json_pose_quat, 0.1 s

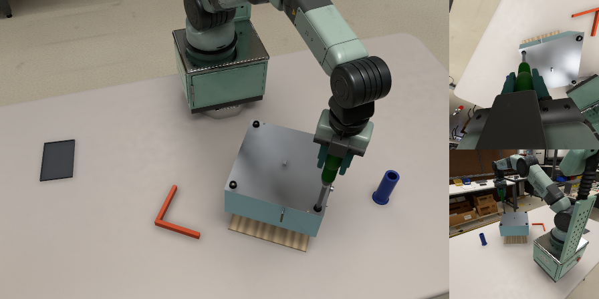R 603 72 378, -1 0 -100, -62 -79 0, 34. Camera 1046 -285 1085, -60 17 -78, 27 96 0
{"arm": {"position": [0.603, 0.072, 0.378], "rotation": [0.001, -0.945, 0.326, 0.003], "gripper": 0.034}}

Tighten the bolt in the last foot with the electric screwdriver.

{"arm": {"position": [0.602, 0.072, 0.379], "rotation": [0.002, -0.945, 0.326, 0.003], "gripper": 0.000}}
